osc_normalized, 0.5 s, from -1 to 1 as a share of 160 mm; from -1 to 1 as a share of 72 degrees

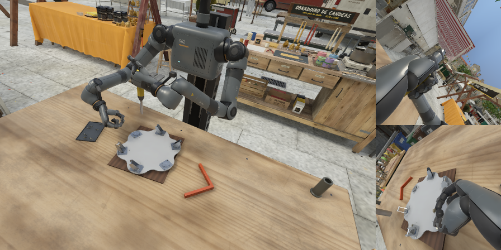R 522 -153 92, -50 81 -30, 84 36 -41, 0, tips 18 41 107, 25 53 108, 6 44 68, -13 41 61. L 435 -109 371, -69 -70 16, -72 68 -15, 0, tips 70 -93 79, 24 -38 72, 6 -38 71, -13 -34 66. Camera 1036 405 690, -72 -30 -63, -46 88 11

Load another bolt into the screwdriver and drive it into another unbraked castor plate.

[-0.186, 0.317, 0.098, 0.239, 0.121, -0.212, 1.00, 0.000, 0.000, 0.000, 0.000, 0.000, 0.000, 0.000, 0.000, 0.000, 0.000, 0.000, 0.000, 0.000, 0.000, 0.000, 0.000, 0.000, 0.000, 1.00, 0.000, 0.000, 0.000, 0.000, 0.000, 0.000, 0.000, 0.000, 0.000, 0.000, 0.000, 0.000]
